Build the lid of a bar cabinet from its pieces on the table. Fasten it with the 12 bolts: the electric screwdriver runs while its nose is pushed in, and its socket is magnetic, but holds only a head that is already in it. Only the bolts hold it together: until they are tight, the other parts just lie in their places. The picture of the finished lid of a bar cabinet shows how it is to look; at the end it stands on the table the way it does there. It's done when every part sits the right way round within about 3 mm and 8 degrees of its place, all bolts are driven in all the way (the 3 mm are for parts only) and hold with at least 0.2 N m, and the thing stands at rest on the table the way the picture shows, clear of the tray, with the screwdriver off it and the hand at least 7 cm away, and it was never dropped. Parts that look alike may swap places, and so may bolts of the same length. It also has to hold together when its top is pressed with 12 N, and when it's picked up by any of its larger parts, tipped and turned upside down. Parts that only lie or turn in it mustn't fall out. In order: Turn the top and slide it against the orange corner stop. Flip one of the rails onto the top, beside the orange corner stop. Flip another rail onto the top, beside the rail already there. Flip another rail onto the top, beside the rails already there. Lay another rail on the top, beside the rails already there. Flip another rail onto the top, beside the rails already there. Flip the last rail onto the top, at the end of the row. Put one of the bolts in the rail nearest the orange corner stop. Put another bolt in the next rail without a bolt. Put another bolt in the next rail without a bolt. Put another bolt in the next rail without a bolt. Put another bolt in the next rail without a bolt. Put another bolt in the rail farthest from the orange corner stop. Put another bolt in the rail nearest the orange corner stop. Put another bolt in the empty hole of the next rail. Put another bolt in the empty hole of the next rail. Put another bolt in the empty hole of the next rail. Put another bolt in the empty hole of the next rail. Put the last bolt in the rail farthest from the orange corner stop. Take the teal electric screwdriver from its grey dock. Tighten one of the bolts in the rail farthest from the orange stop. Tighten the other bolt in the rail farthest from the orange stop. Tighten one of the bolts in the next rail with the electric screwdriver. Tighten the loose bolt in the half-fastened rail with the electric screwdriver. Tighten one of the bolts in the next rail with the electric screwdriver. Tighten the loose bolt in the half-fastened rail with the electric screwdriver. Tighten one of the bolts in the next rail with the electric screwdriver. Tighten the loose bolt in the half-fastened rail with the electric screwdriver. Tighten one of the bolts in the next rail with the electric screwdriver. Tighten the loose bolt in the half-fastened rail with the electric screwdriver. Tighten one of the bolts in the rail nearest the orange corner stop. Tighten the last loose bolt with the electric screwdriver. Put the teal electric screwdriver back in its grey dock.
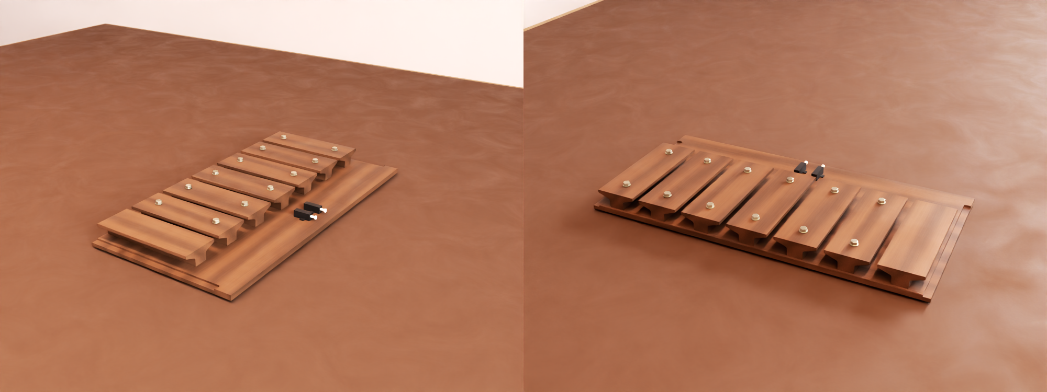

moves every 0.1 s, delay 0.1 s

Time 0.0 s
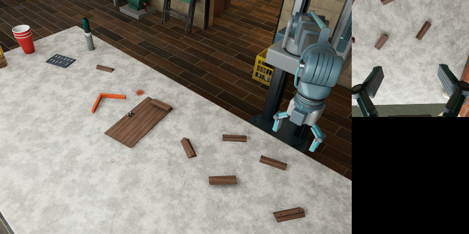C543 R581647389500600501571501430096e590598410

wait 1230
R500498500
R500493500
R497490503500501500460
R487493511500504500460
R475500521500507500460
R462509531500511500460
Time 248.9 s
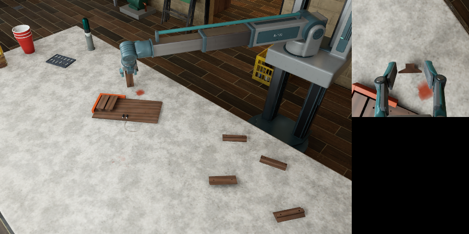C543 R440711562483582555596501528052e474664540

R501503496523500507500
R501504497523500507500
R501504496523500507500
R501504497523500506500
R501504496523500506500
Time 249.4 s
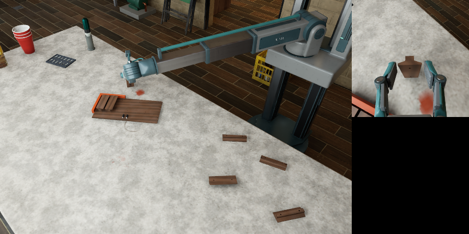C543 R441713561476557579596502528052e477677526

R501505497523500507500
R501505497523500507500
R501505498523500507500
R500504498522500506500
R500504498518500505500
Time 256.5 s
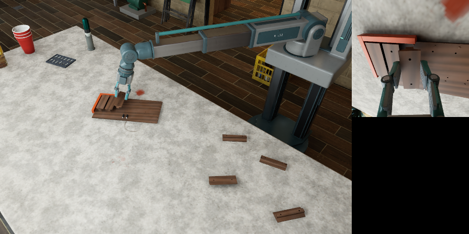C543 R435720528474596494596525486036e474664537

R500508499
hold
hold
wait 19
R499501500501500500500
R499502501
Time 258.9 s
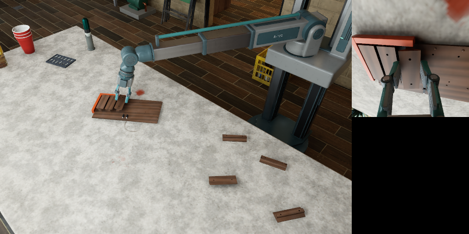C543 R435723527474596492596525486036e474668538

R499503501
R500503501
R500502500
R500502500
R500502500
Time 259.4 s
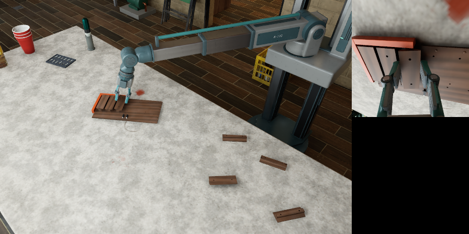C543 R435724528474596493596525486036e474669538

R500502500
R500502500
hold
R500502500
R500500500
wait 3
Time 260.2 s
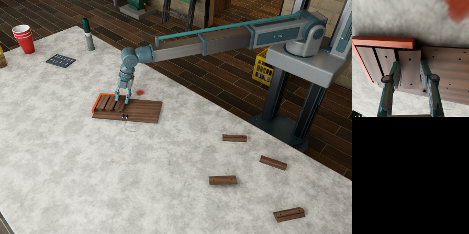C543 R435724528474596493596525486036e474669538

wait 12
R500500500500500500515
R500500500500500500512
hold
hold
hold
hold
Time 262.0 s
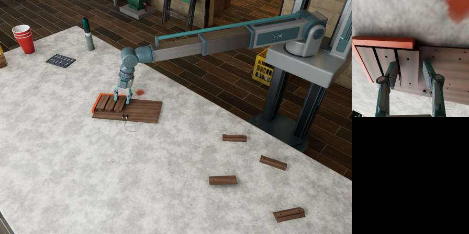C543 R435724528474596493596525486048e474669538

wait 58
R501494499
R504488498501499501478
R517483492502495503500
R533482485504490505500
R549484478506485508500
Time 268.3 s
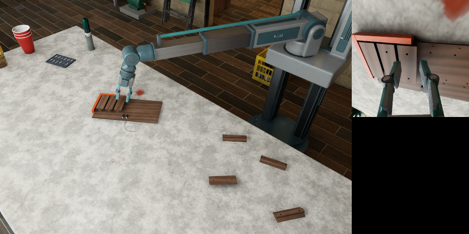C543 R439720525472596494596528491025e480666536

R557487476508482510500
R562490474509481510500
R564493474510481510500
R564495473510481510500
R564496472510481510500
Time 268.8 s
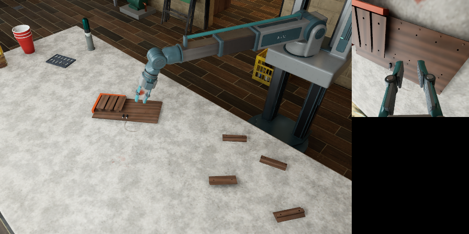C543 R462715515461592496590539517026e504664528

R563497472511481510500
R563497472512481510500
R563498473512481510500
R564498474513482510500
R565499474513482509500
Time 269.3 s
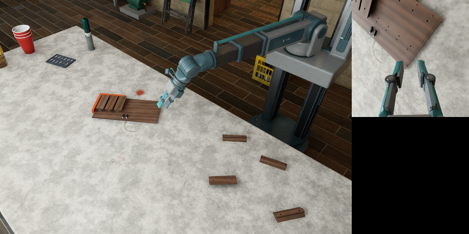C543 R489714503448585498575546548026e536665518

R566499473514483509500
R565499471514483509500
R565499471514483509500
R563500472515484509500
R563501472515484509500
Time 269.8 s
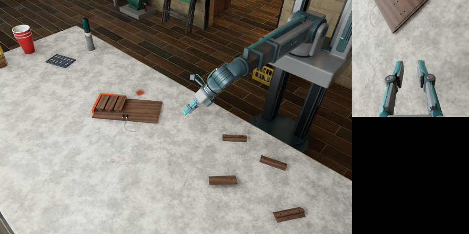C543 R516714491437578501553542574026e568668508

R563501473516485508500
R564501473516485508500
R564502473517485508500
R563503473517485508500
R563504473518486508500
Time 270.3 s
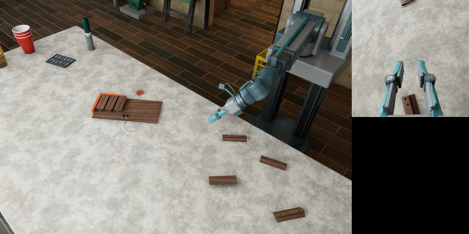C543 R543714480427568503530527591026e596673499

R562504473518487508500
R561506474517488508500
R556510476516489507500
R541515482512492505500
R523518489
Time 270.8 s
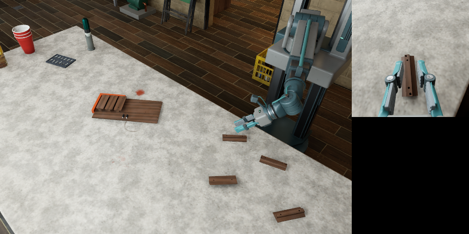C543 R569717469419558505510505599026e622679489

R509515496503498500500
hold
hold
R500500500500500500500
hold
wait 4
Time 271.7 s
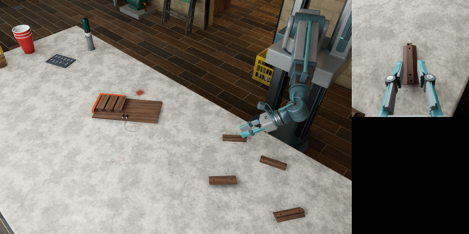C543 R573721467418557505507501600026e627684487

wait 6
R500503499
R500508499
R500512499
R500514499
R500512499
hold
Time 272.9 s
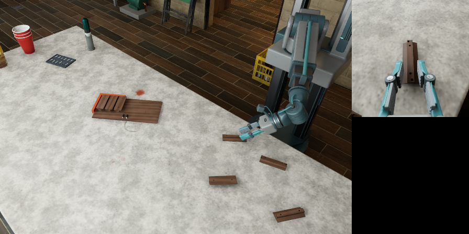C543 R573725466418557505507501600026e627687486

hold
hold
R500500500500500500474
hold
hold
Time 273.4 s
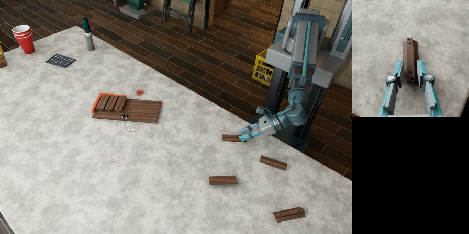C543 R573726466418557505507501600019e627689486

hold
hold
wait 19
R500499500
R500493501
R499486502499500499500
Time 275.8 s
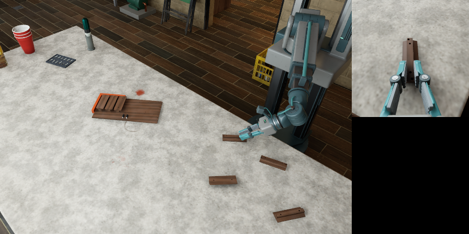C543 R573726466418557505507501600013e627689486

R491475506496501496500
R482467512492502492500
R473466519488504488500
R469470524485505485500
R466477527484506484500
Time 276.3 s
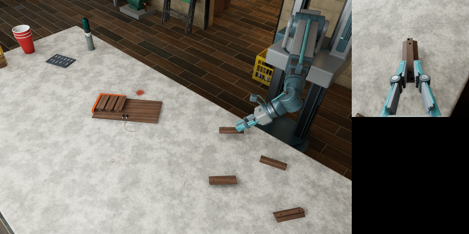C543 R567715471424565502511510599013e621677491

R465482527484506484500
R465485527484506484500
R465487526485507483500
R466490526485507483500
R465492526486508482500
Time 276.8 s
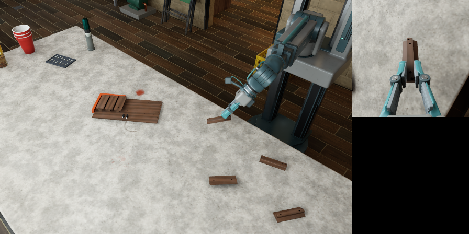C543 R552708482442581491525528593013e602663506

R466493526487508482500
R466493526487508482500
R466494526488508482500
R466495526488509481500
R465496526489509481500
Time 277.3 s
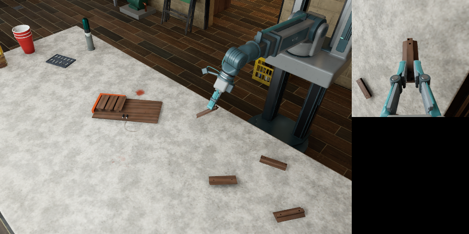C543 R537705493464591479544536582013e580656519

R465496527489509480500
R465497528490509480500
R465498529490509480500
R466498528491509480500
R466498528491508479500
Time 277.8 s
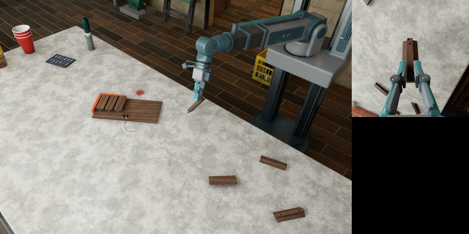C543 R523704505487594468564532570013e555653533

R466499527492508479500
R466500527493508479500
R465502527493508478500
R464504527494508478500
R465507526494508478500
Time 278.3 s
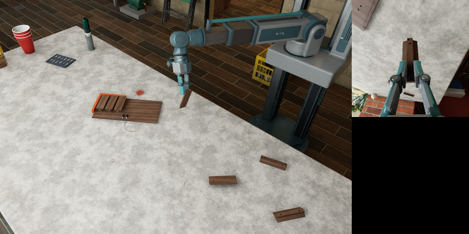C543 R508704517511590457580517558013e529654546

R469510524495507480500
R478514517497505485500
R487517510
R495514504
R499508501500501499500
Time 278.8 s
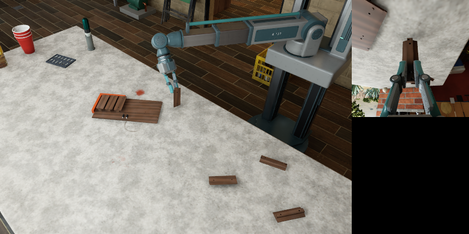C543 R498709525528583451586501551013e507662557

hold
hold
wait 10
R500501500
hold
R500502500
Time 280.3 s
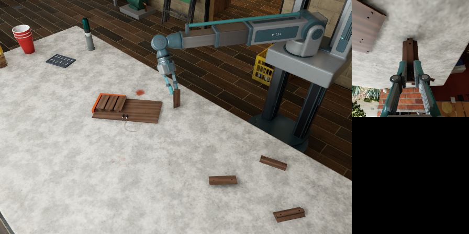C543 R497711525528582451587501550013e507664557

R500502500
R500502500
R500502500
R500502500
R500502500
